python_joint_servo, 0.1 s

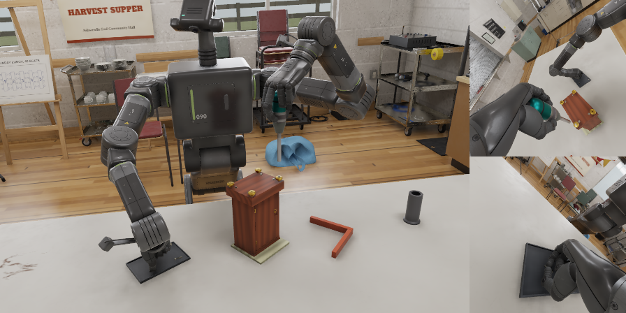R joints 83 13 -107 36 111 -108 -164, 506 -218 -3, -7 -1 -100, -99 -11 7, 0, tips 18 40 104, 19 54 106, 7 43 67, -10 40 59, -21 40 54. L joints 89 39 -40 100 93 -96 -1, 467 143 378, 4 -4 -100, -50 87 -5, 27, tips 15 -28 124, 23 -69 125, 6 -70 125, -11 -42 56, -22 -42 51. Torso joints 245. Base. Camera 1332 -71 654, -91 10 -40, 13 99 -5
right.servo_j([1.448, 0.234, -1.868, 0.624, 1.929, -1.892, -2.866])
right.gripper.move(0.000)
right.move_thumb(0.018, 0.040, 0.104)
right.move_index(0.019, 0.054, 0.106)
right.move_middle(0.007, 0.043, 0.067)
right.move_ring(-0.010, 0.040, 0.059)
right.move_little(-0.021, 0.040, 0.054)
left.servo_j([1.551, 0.682, -0.703, 1.744, 1.622, -1.680, -0.011])
left.gripper.move(0.027)
left.move_thumb(0.015, -0.028, 0.124)
left.move_index(0.023, -0.069, 0.125)
left.move_middle(0.006, -0.070, 0.125)
left.move_ring(-0.011, -0.042, 0.056)
left.move_little(-0.022, -0.042, 0.051)
torso.move(0.245)
base.move(0.000, 0.000, 0.000)

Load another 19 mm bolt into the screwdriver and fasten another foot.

right.servo_j([1.448, 0.233, -1.868, 0.623, 1.929, -1.892, -2.867])
right.move_thumb(0.018, 0.042, 0.104)
right.move_index(0.019, 0.051, 0.105)
right.move_middle(0.007, 0.043, 0.064)
right.move_ring(-0.010, 0.041, 0.056)
right.move_little(-0.021, 0.041, 0.052)
left.servo_j([1.553, 0.681, -0.703, 1.742, 1.622, -1.681, -0.011])
left.gripper.move(0.011)
left.move_thumb(0.018, -0.054, 0.114)
left.move_index(0.021, -0.055, 0.121)
left.move_middle(0.006, -0.056, 0.120)
left.move_ring(-0.011, -0.043, 0.056)
left.move_little(-0.021, -0.041, 0.052)
